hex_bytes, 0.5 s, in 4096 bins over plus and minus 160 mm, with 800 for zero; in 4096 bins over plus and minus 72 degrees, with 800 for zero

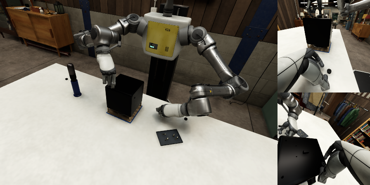R -108 406 568, 0 100 0, 34 0 -94, 15, tips 16 29 122, 18 73 123, 7 47 80, -11 43 71. L 191 575 571, -3 82 58, 100 -1 8, 15, tips 16 -29 122, 18 -73 124, 7 -47 80, -11 -44 71. Base. Camera 599, 4 62 79, 100 -7 0

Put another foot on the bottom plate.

7CE7FE667800800800DAB800800800800800800800802813800800800800800800800800800D9D800800800800800800800800800800800800800800800
